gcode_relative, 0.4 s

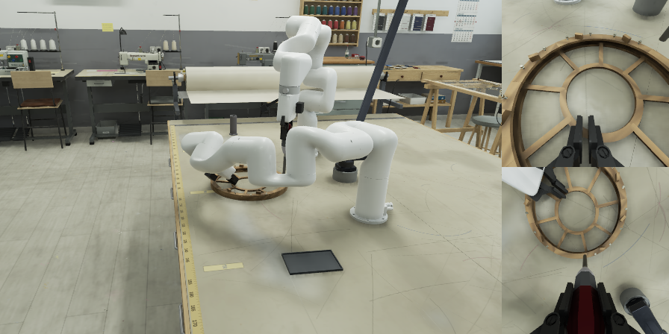R 281 48 228, 2 -1 -100, -56 -83 0, 32. L 481 5 34, -62 -36 -70, -50 87 0, 7. Camera 728 1462 645, -20 -91 -35, -98 21 2

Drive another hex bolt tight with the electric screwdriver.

T1 G91 G1 X-18.9 Y-19.9 Z-6.9 A0.0 B0.0 C0.0 S0.0
T2 G91 G1 X0.0 Y0.0 Z0.0 A0.0 B0.0 C0.0 S8.3
